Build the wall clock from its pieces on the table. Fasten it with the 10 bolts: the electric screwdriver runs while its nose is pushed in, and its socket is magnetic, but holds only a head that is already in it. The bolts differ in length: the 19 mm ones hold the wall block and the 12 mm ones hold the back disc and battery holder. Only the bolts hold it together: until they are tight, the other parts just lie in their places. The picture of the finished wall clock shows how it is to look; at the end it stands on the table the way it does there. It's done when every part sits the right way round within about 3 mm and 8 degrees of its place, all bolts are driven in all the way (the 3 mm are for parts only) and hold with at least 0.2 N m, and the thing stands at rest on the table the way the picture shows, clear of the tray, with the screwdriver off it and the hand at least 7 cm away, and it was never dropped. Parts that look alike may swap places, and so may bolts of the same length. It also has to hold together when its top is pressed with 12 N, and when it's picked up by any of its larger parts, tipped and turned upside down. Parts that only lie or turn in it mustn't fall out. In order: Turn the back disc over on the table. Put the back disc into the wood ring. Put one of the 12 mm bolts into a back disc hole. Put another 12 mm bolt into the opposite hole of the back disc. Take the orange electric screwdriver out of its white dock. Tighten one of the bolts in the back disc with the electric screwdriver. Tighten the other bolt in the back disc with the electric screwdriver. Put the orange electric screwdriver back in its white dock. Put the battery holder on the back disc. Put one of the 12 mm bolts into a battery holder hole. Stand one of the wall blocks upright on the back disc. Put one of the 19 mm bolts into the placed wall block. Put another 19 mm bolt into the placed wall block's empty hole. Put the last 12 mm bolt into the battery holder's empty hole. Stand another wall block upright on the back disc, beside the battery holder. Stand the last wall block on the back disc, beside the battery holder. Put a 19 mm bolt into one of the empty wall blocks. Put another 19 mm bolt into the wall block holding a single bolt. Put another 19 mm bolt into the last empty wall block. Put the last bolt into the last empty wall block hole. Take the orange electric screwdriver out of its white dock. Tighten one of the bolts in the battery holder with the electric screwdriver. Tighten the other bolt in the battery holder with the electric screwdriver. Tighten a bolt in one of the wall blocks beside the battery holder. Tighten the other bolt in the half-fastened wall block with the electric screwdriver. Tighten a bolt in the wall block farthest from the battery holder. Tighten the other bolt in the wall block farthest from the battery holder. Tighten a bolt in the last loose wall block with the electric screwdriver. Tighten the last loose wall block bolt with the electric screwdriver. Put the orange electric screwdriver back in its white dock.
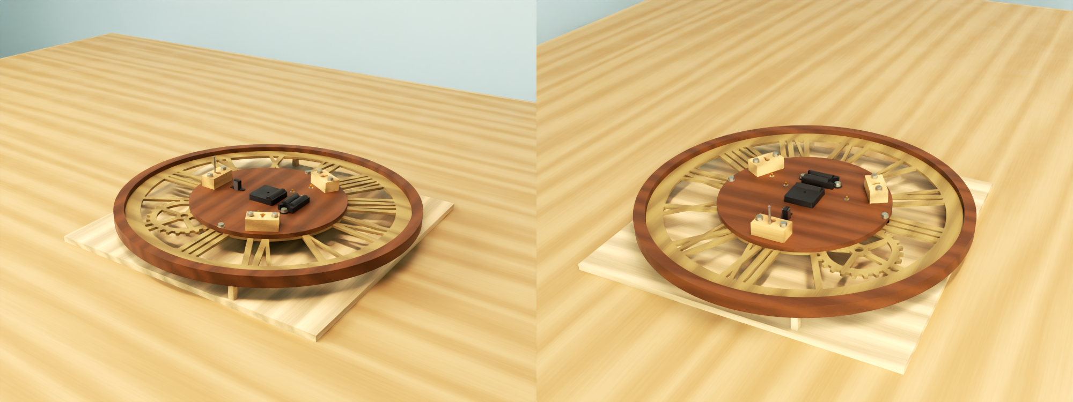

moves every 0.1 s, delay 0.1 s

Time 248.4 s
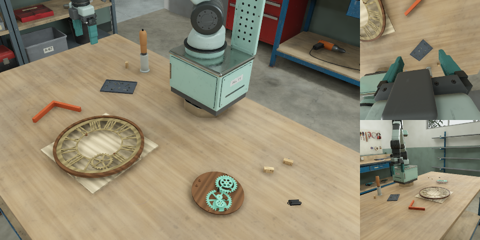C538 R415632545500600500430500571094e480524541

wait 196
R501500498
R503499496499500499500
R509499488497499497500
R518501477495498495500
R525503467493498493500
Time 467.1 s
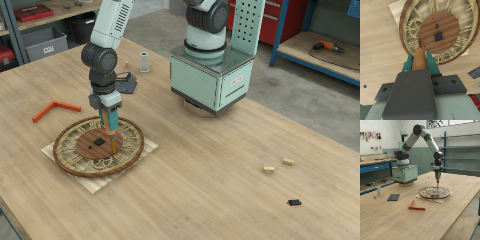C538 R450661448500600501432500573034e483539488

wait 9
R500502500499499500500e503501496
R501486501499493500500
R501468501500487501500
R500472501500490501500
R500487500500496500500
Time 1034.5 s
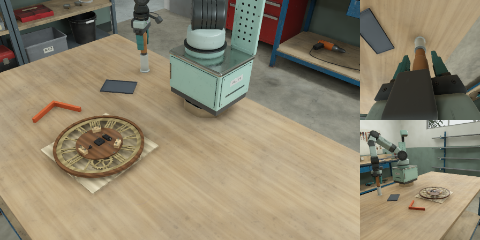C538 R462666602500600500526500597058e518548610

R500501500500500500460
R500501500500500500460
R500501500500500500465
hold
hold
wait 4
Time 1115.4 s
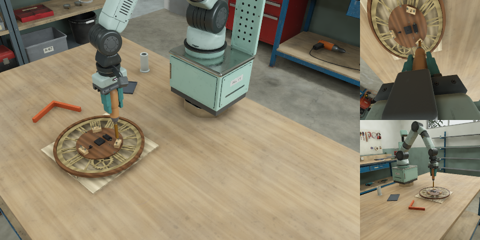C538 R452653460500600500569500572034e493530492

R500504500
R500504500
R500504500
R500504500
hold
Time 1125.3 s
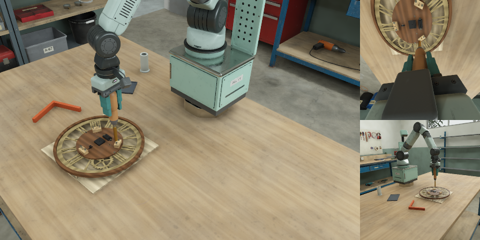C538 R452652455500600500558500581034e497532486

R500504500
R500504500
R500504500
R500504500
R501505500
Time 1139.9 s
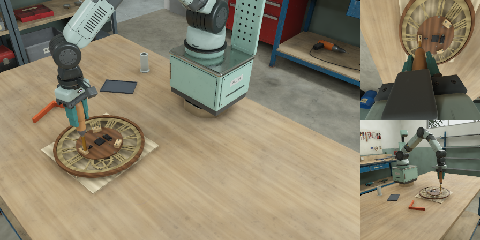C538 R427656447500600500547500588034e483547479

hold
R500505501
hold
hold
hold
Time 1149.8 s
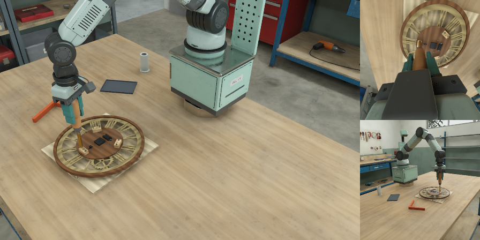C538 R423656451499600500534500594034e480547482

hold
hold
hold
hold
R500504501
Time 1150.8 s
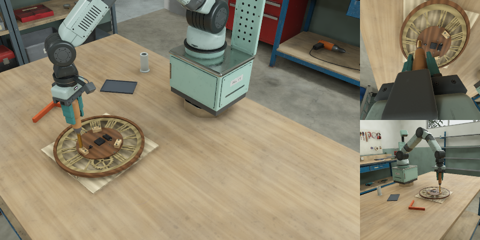C538 R423656451500600499534501594034e479547482

R501505500
hold
R501504501
hold
R501505501
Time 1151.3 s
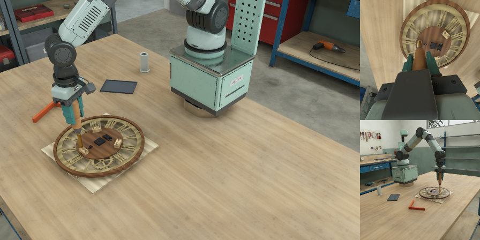C538 R423657451499600500534501594034e479547482

hold
hold
hold
hold
hold
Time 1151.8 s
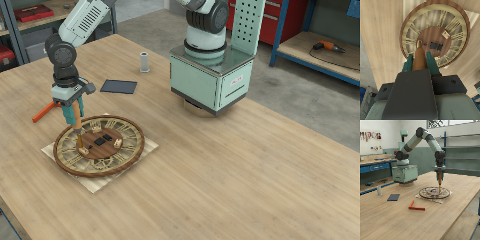C538 R423657451499600500534500594034e479547482

hold
hold
R501505501
hold
hold
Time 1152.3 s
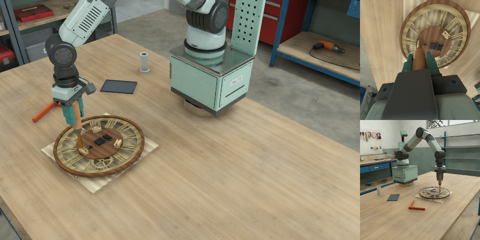C538 R423657451499600500534501594034e479547482

hold
hold
hold
R501505501
hold
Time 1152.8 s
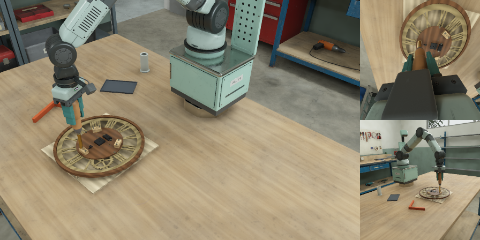C538 R423657451499600499534501594034e479547482

hold
hold
hold
hold
hold
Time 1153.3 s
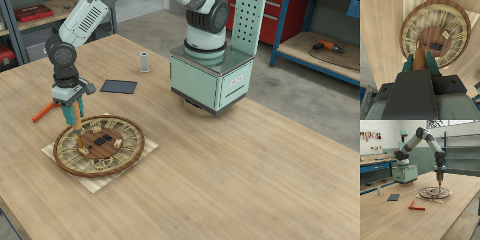C538 R423657451499600499534501594034e479547482

hold
hold
hold
R501503501500499500500e496501502
R501488501500494500500
R501470501500487500500
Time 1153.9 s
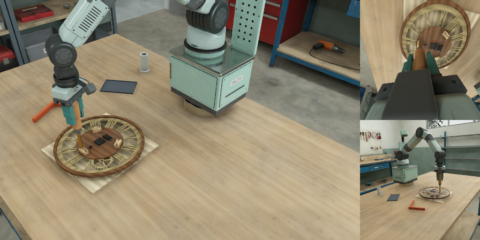C538 R423657451499600499533501595034e479547482

R501471501501488500500
R500486500
hold
hold
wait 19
R501499503
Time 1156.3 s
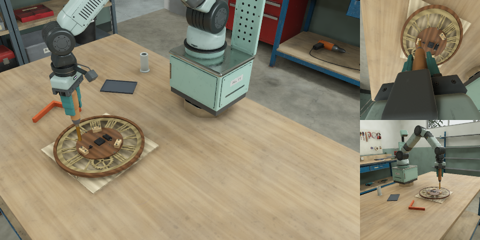C538 R423648451499600500521500598034e481543486

R502499507
R503499516
R505499526
R507500534
R507501537
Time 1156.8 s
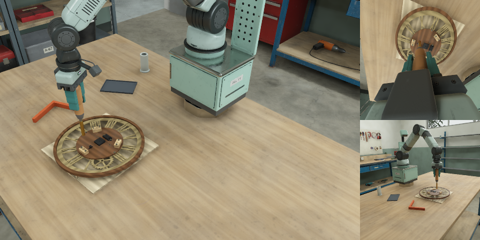C538 R425648460499600500521500598034e481539489

R507504535
R506506532
R504506522
R502506512
R501504505
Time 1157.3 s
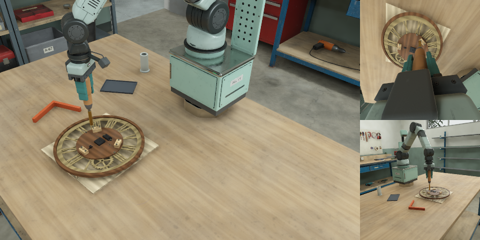C538 R427651475499600500521500598034e481534497

hold
hold
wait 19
R500501499
R500503499
R501504499
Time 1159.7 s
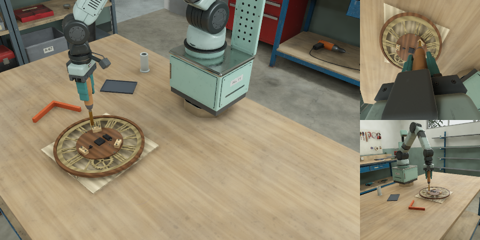C538 R428652476499600500521500598034e481535497

R500504500
R500504500
R500504500
R500504500
R500505500
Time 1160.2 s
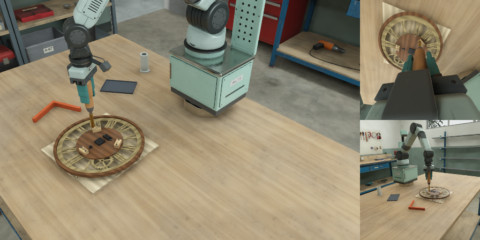C538 R428655476499600500521500598034e480536496

hold
hold
hold
hold
R501504500
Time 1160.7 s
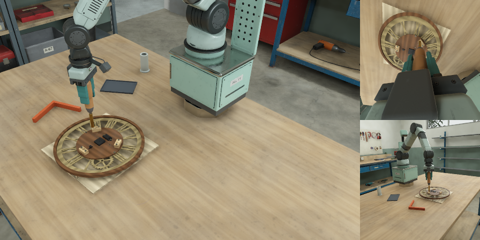C538 R428655476499600501521499598034e479536496

hold
hold
hold
R501504500
hold
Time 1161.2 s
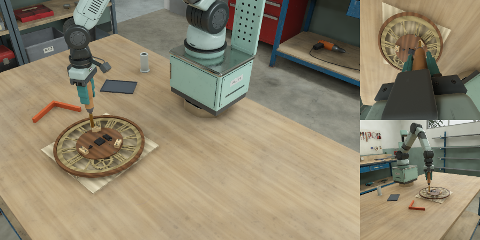C538 R428656476499600501521500598034e479536496

hold
hold
hold
hold
hold
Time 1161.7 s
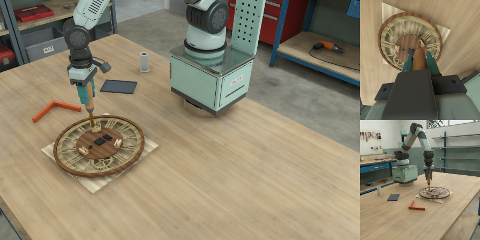C538 R428656476499600501521499598034e479536496

R501504499
hold
hold
hold
R501504500
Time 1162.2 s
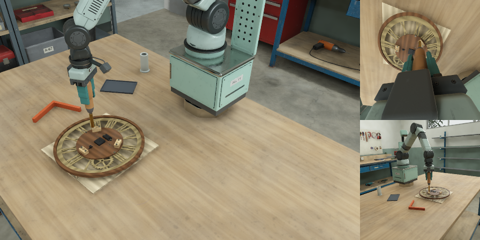C538 R428656476499600501521499598034e479536496

hold
hold
hold
hold
hold
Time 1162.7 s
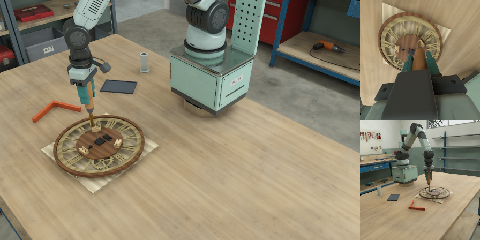C538 R428656476499600501521499598034e479536496

hold
R501505500
hold
R501504500
hold
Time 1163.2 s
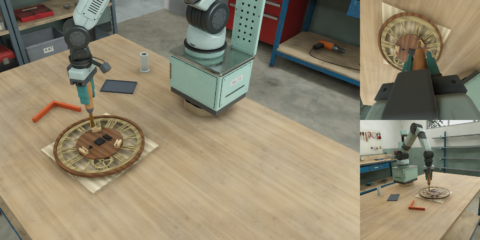C538 R428656476499600501521499598034e479537496

hold
hold
hold
hold
hold
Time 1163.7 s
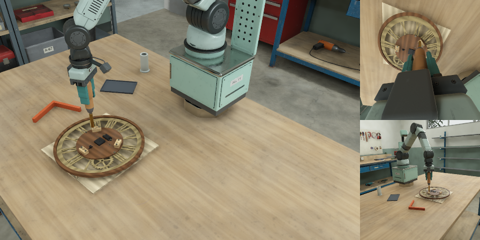C538 R428656476499600501521499598034e479536496

hold
hold
hold
hold
R501504501
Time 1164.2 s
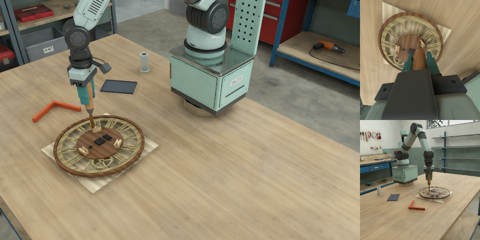C538 R428656476499600500521500598034e479537496

R501503500
hold
R502504499
R501505499
R500503501
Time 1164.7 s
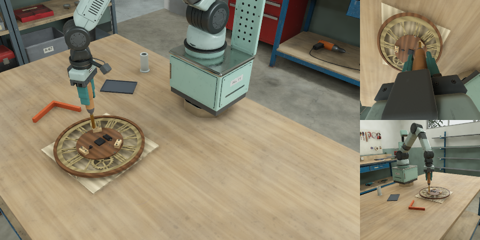C538 R428657476499600501520499598034e479537495

hold
hold
R500504500
R501505503
R503504500
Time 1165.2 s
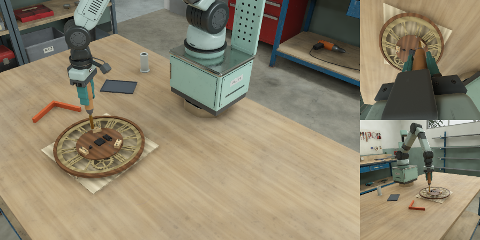C538 R427656476498600500521501598034e479537496

R500504500
R500504503
hold
hold
hold
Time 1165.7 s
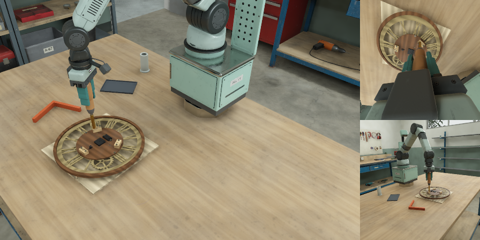C538 R428657476500600501520499598034e478537496

hold
hold
hold
R501504502
hold
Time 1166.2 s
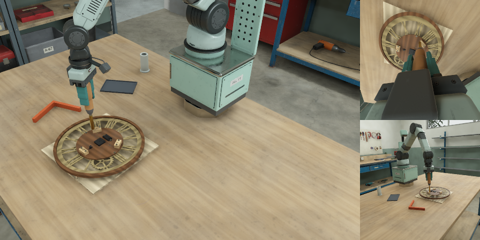C538 R427657476498600498520502598034e478537497

hold
R500504502
R502504502
hold
hold
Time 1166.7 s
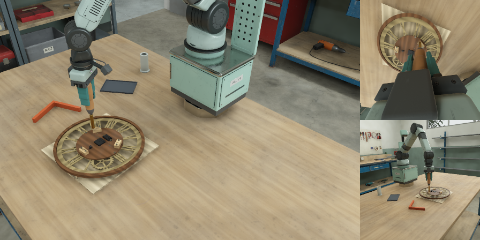C538 R428657476499600502520498598034e479537495

R501504503
hold
hold
R499504502
hold
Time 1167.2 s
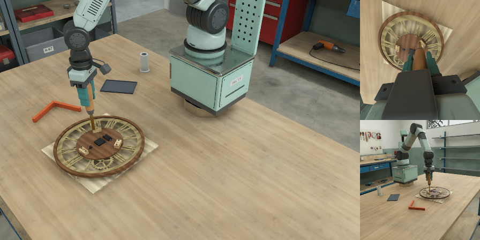C538 R427657475498600498520502598034e478537496

hold
hold
hold
hold
R500504500
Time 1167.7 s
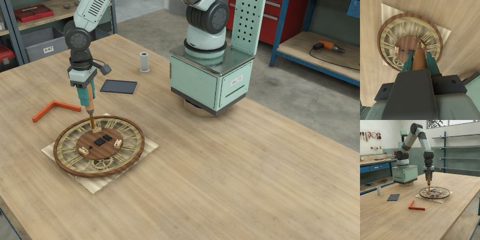C538 R428657476500600501521499598034e478537495

hold
hold
R501504499
hold
hold
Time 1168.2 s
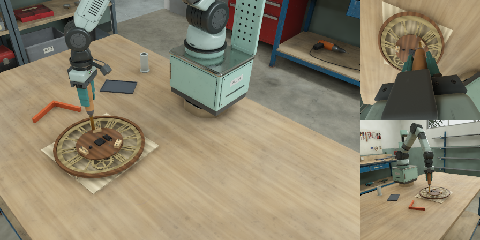C538 R427657475498600500520501598034e478537496

hold
hold
hold
R499504503
hold
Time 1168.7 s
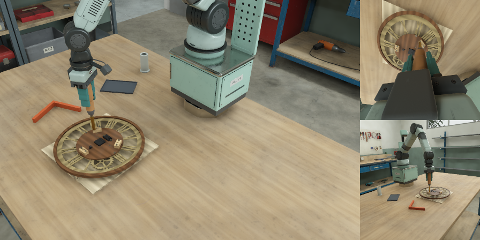C538 R428658475500600499519501598034e478537496

hold
hold
R500496503501498500500
R501478501501490500500
R501469500502487500500
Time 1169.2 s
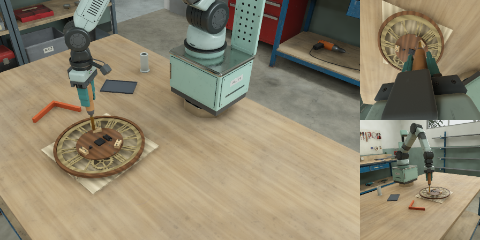C538 R428657475500600499519501598034e478537496

R500476497499492500500
hold
R500497500
hold
hold
